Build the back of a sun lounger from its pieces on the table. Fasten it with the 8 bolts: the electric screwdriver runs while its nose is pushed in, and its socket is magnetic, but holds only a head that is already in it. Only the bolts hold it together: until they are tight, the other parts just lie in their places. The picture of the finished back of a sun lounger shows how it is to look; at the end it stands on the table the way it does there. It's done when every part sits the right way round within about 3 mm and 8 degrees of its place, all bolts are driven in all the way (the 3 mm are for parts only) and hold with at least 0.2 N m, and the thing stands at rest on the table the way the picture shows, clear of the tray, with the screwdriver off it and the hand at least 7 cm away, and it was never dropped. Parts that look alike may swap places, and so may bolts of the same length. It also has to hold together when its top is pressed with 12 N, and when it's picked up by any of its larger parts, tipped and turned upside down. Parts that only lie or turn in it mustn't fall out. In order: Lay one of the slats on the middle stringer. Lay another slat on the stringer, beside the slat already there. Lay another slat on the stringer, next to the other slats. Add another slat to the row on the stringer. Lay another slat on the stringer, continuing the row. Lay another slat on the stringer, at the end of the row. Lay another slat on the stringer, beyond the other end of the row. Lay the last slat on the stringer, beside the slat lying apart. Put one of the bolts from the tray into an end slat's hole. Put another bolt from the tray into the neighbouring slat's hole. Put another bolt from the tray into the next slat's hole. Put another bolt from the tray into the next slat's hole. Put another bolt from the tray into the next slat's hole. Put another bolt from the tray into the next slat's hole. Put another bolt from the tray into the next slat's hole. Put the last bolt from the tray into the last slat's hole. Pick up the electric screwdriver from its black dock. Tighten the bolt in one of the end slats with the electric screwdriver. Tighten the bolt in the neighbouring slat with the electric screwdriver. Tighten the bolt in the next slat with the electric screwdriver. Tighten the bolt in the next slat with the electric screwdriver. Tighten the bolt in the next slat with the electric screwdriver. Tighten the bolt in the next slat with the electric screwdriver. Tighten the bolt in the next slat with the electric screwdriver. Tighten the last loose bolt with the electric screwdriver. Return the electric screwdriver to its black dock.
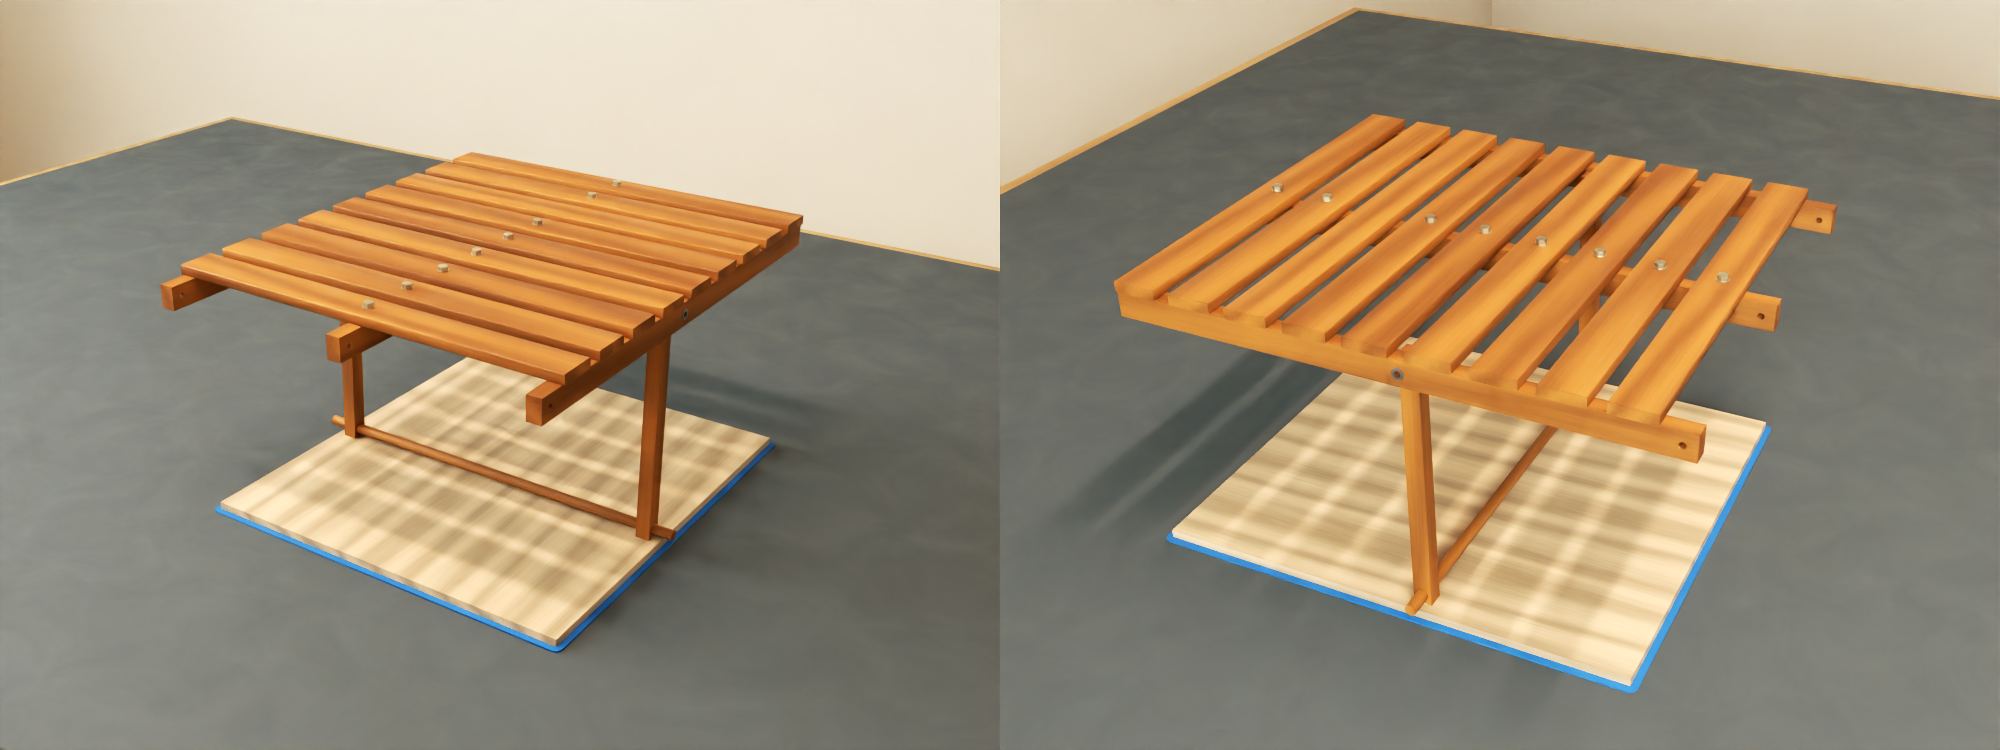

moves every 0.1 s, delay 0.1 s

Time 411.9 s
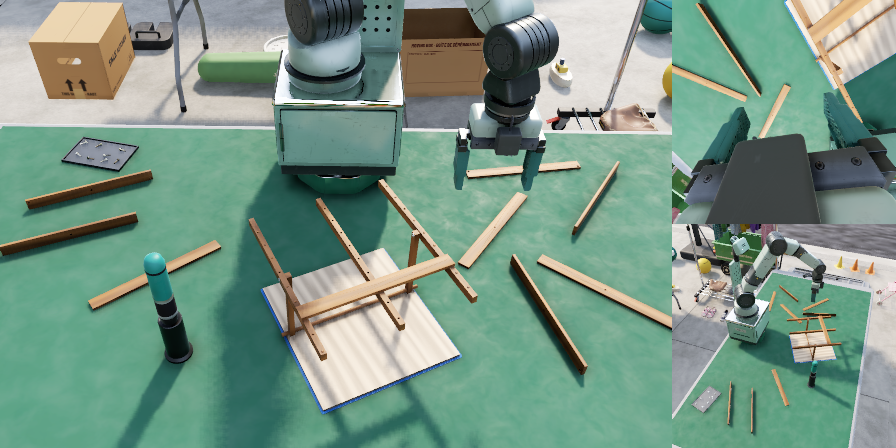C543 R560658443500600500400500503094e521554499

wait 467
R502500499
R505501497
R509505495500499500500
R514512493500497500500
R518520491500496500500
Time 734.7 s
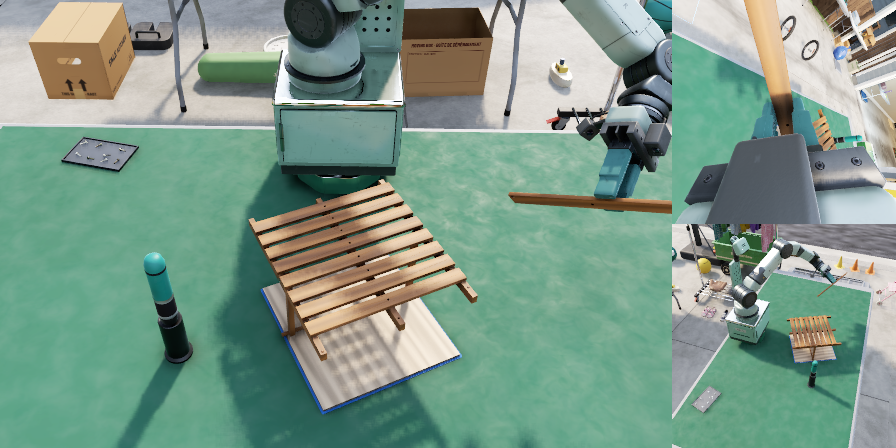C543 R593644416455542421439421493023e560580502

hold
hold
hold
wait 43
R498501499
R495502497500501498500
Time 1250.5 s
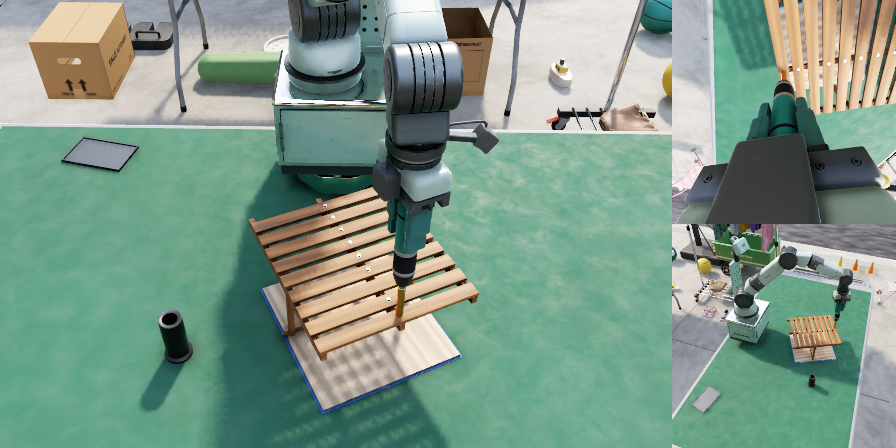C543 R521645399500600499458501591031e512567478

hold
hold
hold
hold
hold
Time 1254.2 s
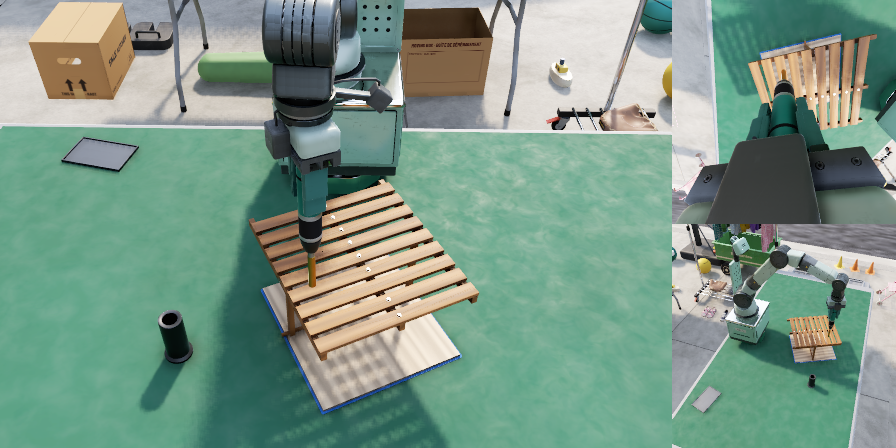C543 R487634406500600500461500592031e498559485

R445514508500501500500
R446516507500501500500
R449518508500502500500
R450521509
R451524509500502501500
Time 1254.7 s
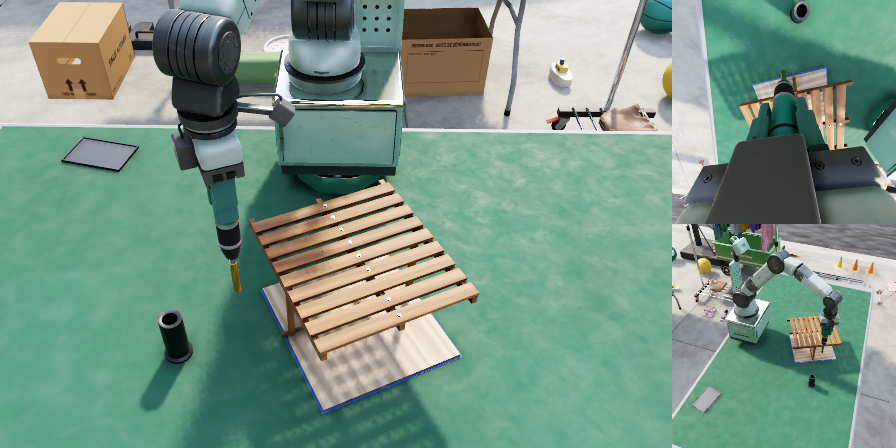C543 R459642410500600500464500593031e486560483

R452527509
R455530508500501500500
R463530506
R474530503
R484530501
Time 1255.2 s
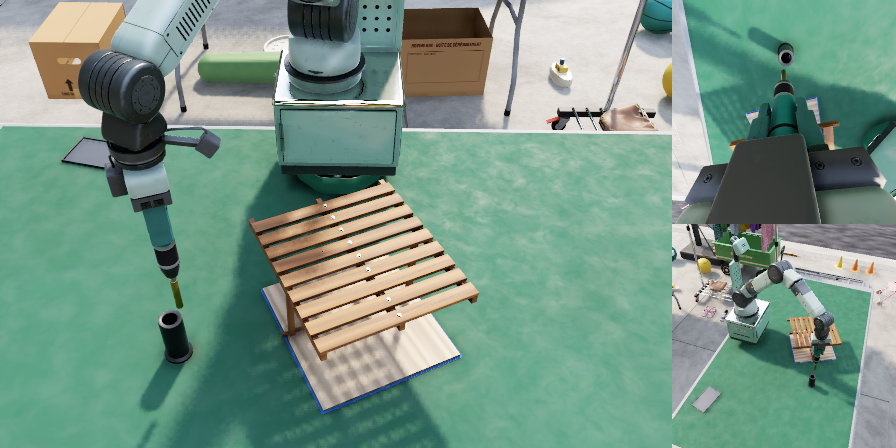C543 R435656414500600500466500594031e475567479

R493529500
R497530501
R499530501
R500529501500501500500
R501527501
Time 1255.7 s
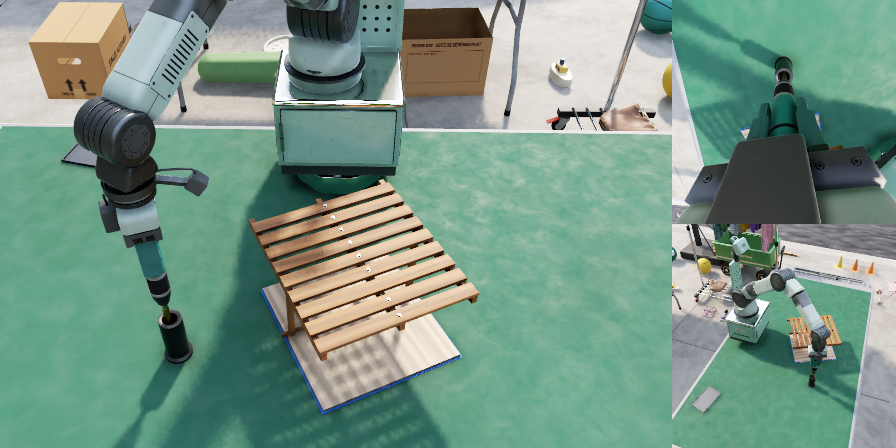C543 R431674414500600500466500594031e470575473

R501523500
R501517500
R501510500
R500506501
hold
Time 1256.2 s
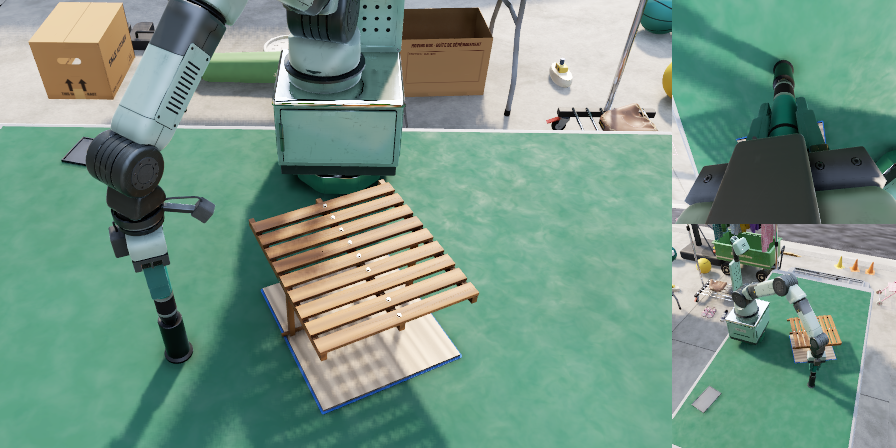C543 R431684414500600500466500594031e469579470

hold
hold
R500500501
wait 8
R500501501501500500525
hold
hold
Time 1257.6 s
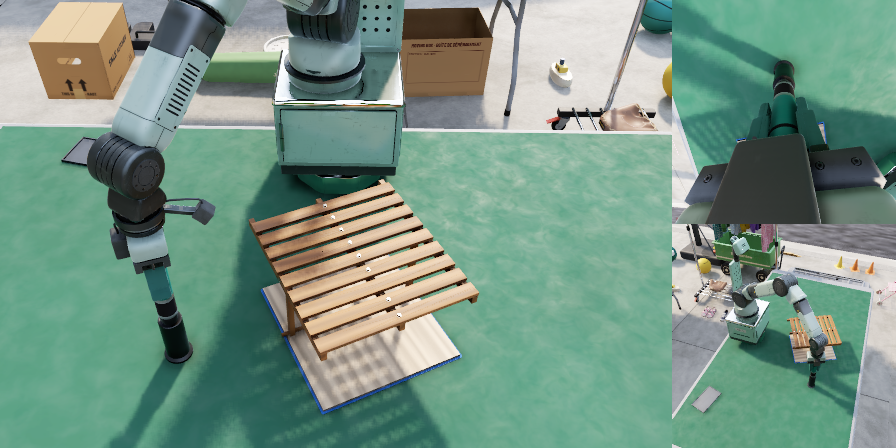C543 R431685414500600499466501594031e469579470

hold
hold
hold
R500499499
R500496499
R500492500
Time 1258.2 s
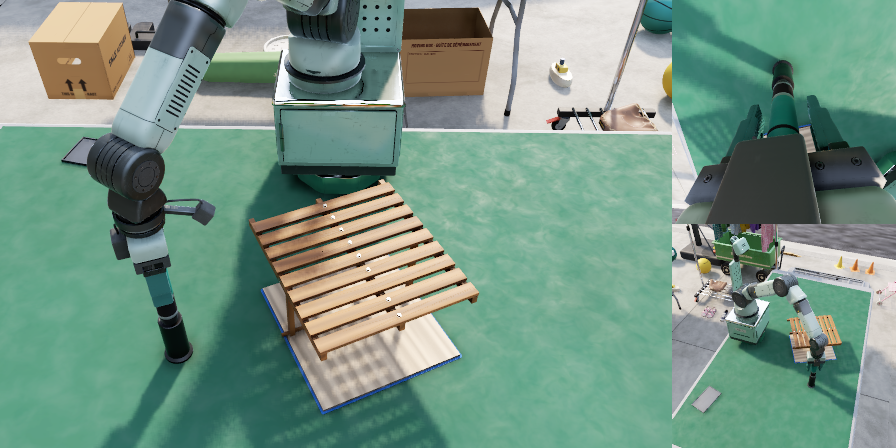C543 R431685414500600500466500594056e469579470

R500486499
R500479499
R500470498
R500463498
R501460499
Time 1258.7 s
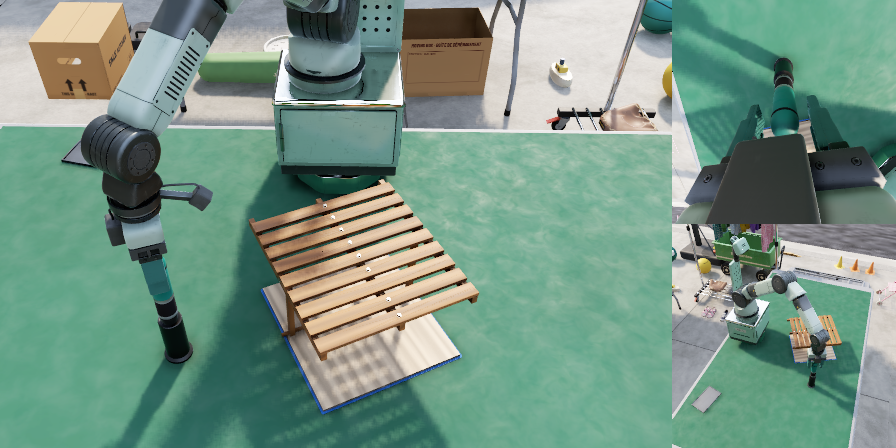C543 R431674414500600500466500594056e471574474

R501459500
R501462500
R500468500
R500478500
R500486500
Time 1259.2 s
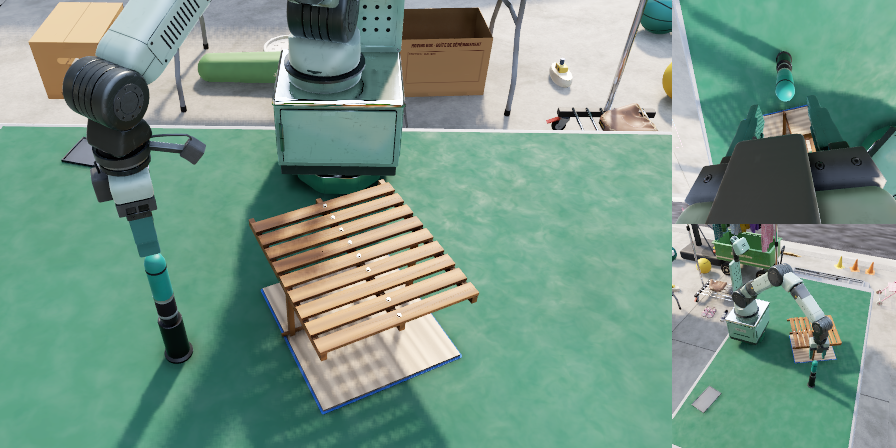C543 R432656414500600500467500594056e473568478

R500494501
R500498500
hold
hold
hold
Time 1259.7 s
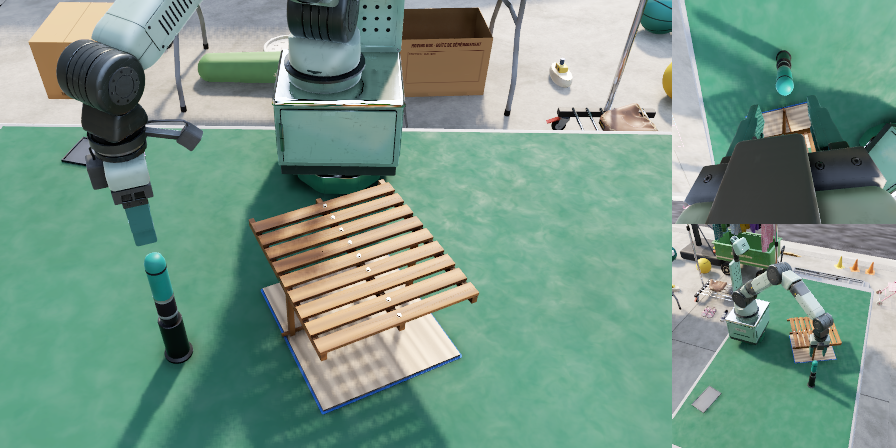C543 R432652414500600500466500594056e473567479

hold
hold
hold
hold
hold
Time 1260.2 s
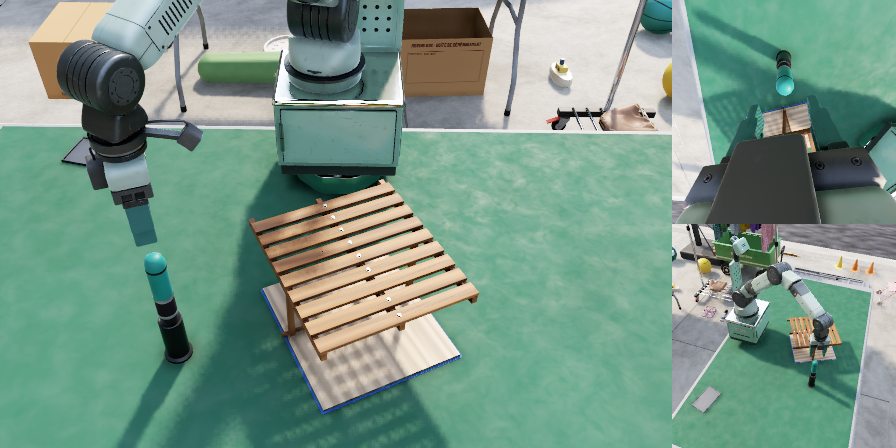C543 R432652414500600500466500594056e473567479

done
